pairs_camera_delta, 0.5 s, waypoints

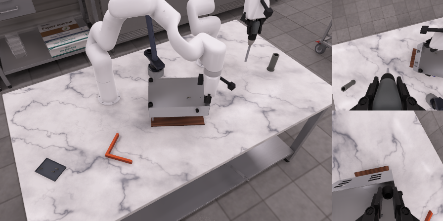R 192 -63 1186, -1 67 75, -17 74 -66, 21. L 394 -367 1151, 8 86 50, -97 19 -17, 36. Camera 1049, 0 -66 -75

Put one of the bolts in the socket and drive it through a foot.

R: position x=+1 y=+6 z=+8 rotation rx=+0.0 ry=+0.0 rz=-0.1 grip=-21 | L: position x=+0 y=-1 z=-1 rotation rx=+0.0 ry=+0.1 rz=-0.2 grip=-10
